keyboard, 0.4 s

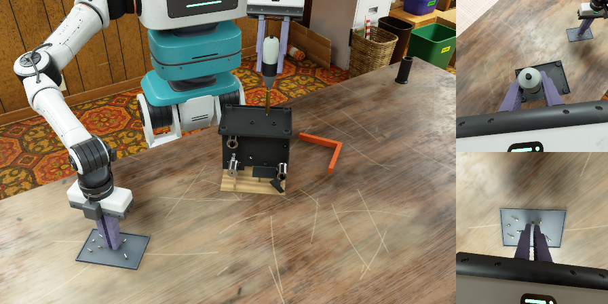R -274 776 635, 0 100 0, 96 0 -29, 8. L 94 467 897, -10 81 -57, -98 0 18, 37. Base. Camera 798, 0 63 78, 100 1 0

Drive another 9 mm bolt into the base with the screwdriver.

R> f6 s1 L> d1 f3 x10
